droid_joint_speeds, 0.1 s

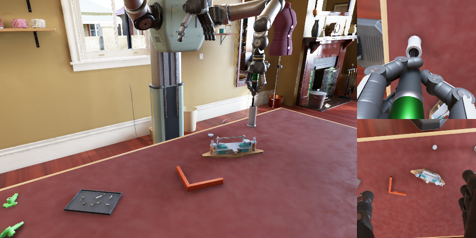R joints 135 36 -109 115 -84 36 74, 453 -174 1240, -1 0 -100, 0 100 0, 126, tips 0 -75 145, 23 74 147, 0 74 147, -23 74 147. L joints 104 42 -121 116 -66 0 -18, 461 213 970, 0 0 -100, 100 0 0, 23, tips 0 12 143, 23 -1 140, 0 -28 147, -23 -1 141. Torso joints 826. Base. Camera 1251 -769 1256, -79 50 -35, 54 84 -2

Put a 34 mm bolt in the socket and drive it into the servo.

[0.00, 0.00, 0.00, -0.01, 0.00, 0.00, -0.01, 0.00, 0.000, 0.000, 0.000, 0.000, 0.000, 0.000, 0.000, 0.000, 0.000, 0.000, 0.000, 0.000, 0.25, 0.09, 0.14, 0.14, -0.22, 0.24, 0.06, 0.94, 0.000, 0.000, 0.000, 0.000, 0.000, 0.000, 0.000, 0.013, -0.007, 0.000, 0.000, 0.000, 0.000, 0.000, 0.000, 0.00]
